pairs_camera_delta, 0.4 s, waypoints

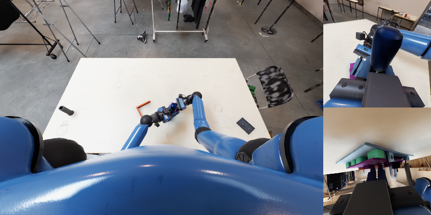R 72 8 879, -83 39 40, 21 88 -43, 9. L 94 20 740, 81 -27 52, 51 77 -39, 35. Base. Head 0 63. Camera 822, 0 -45 -89

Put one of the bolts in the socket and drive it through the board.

R: position x=-1 y=+3 z=+4 rotation rx=-0.2 ry=+0.5 rz=-0.2 grip=+1 | L: position x=+1 y=+2 z=+5 grip=-35 | base forward=+0 left=+0 turn_left=+0.0 | head pan=+0.1 tilt=+0.0
